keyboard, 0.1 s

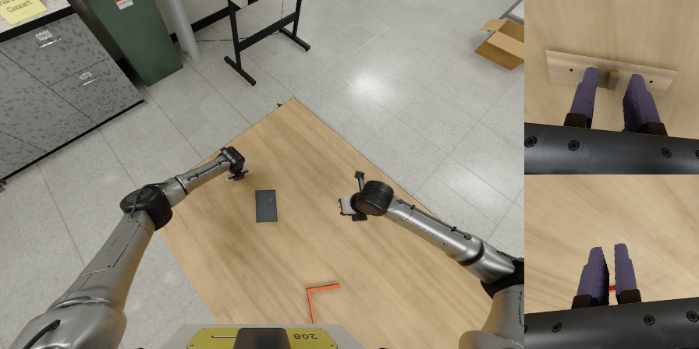R 302 663 125, 0 100 0, 100 0 1, 10. L -113 821 320, 1 100 1, 91 -1 41, 30. Base. Head 0 69. Camera 1612, 0 93 37, 100 0 0

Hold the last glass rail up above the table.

L> f3
